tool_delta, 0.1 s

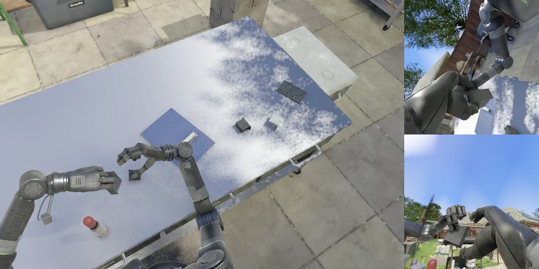R -220 933 392, -77 18 -61, -39 -89 23, 73, tips 15 2 125, 24 91 125, 6 91 126, -10 41 66, -22 39 59. L -278 923 335, 40 83 39, -91 41 6, 24, tips 15 -26 124, 24 -65 125, 6 -65 126, -10 -43 56, -22 -42 50. Base. Camera 1244, 4 87 50, 100 -4 0

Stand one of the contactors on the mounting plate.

R500500505500499500501t500500500i500499500m500500500r500500500l500500500 L500500500500500500485t501485496i499508499m499507498r500500500l500500500 B500500500
